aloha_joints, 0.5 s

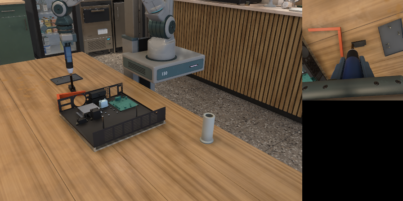R joints 69 33 -48 111 32 50 -29, -69 -448 931, 0 0 -100, -97 24 0, 32. Torso joints 500. Base. Camera 1146 -868 1304, -72 54 -43, 59 81 0
[1.205, 0.579, -0.830, 1.934, 0.553, 0.876, -0.514, 0.29, 0.500, 0.000, 0.000, 0.000]

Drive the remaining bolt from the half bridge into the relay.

[1.218, 0.550, -0.802, 1.945, 0.516, 0.859, -0.627, 0.20, 0.500, 0.000, 0.000, 0.000]
